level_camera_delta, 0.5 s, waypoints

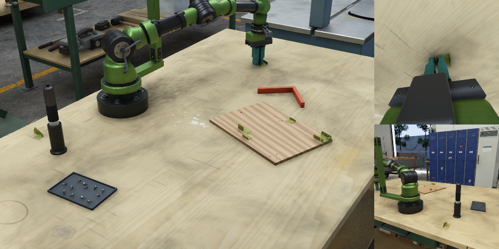R 266 730 1839, 0 100 0, 91 0 42, 12. Camera 1503, -1 48 88, 100 2 0

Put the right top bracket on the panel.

R500498500500500500488
